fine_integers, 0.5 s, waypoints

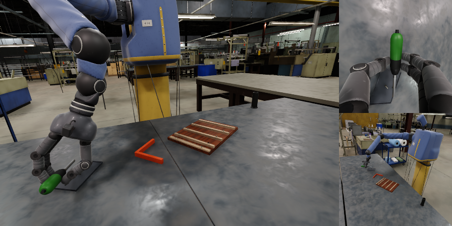R 904 -485 95, 20 -46 -87, -16 -89 44, 23, tips 0 -23 176, 15 22 177, -15 23 177. Base. Camera 1343 -292 374, -91 27 -31, 30 95 -6
90367,-48513,9538,26487,-1527,3178,2281,0,-2302,17624,1517,2205,17735,-1517,2252,17720,0,0,0

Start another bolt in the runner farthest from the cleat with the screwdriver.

90511,-50029,5738,26453,-1481,3210,845,0,188,16530,1517,297,17028,-1517,451,17105,2,-33,-1
